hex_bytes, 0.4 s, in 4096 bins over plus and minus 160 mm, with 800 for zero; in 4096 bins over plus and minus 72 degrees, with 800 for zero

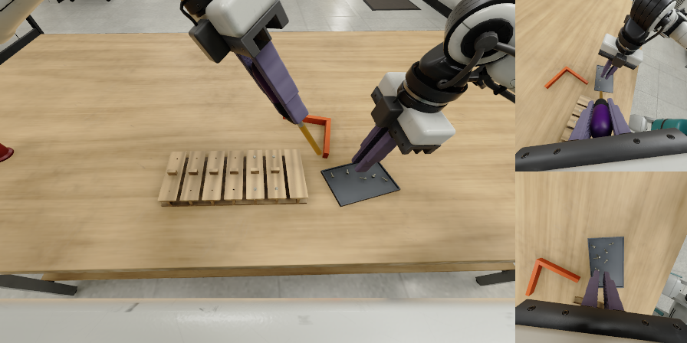R 218 349 269, -8 99 7, 8 7 -99, 11. L 49 205 262, 55 84 0, 44 -29 -85, 31. Base. Camera 409, 0 82 58, 100 0 0

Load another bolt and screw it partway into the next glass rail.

89280A80F7AE80B93AEA4800800800800800800FFF800800800
